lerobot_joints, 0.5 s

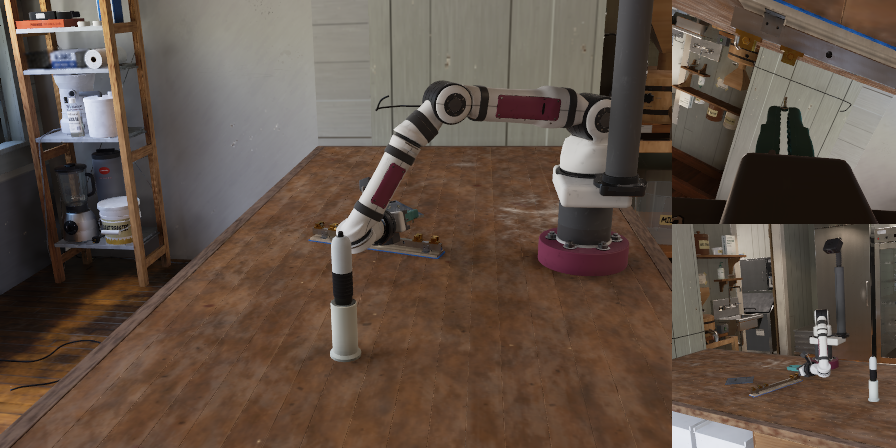R joints -27 75 73 -95 132 -86, 346 -14 85, -30 -94 -14, 93 -26 -25, 6. Camera 206 1356 516, 20 -93 -31, -98 -20 -4
{"j1.pos": -27.2, "j2.pos": 74.8, "j3.pos": 73.2, "j4.pos": -95.1, "j5.pos": 132.1, "j6.pos": -85.7, "grip.pos": 8}

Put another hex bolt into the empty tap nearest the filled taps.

{"j1.pos": -27.3, "j2.pos": 78.6, "j3.pos": 70.7, "j4.pos": -95.2, "j5.pos": 132.8, "j6.pos": -85.4, "grip.pos": 6}
